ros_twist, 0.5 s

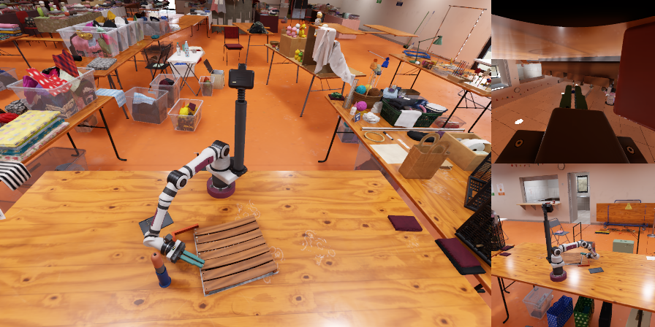R 404 304 63, -34 93 -12, -94 -33 8, 6. Camera 667 728 979, -61 -50 -62, -66 75 5

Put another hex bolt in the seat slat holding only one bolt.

twist: {linear: {x: 0.000, y: 0.000, z: -0.005}, angular: {x: 0.00, y: 0.00, z: 0.00}}
gripper: {position: 0.000}
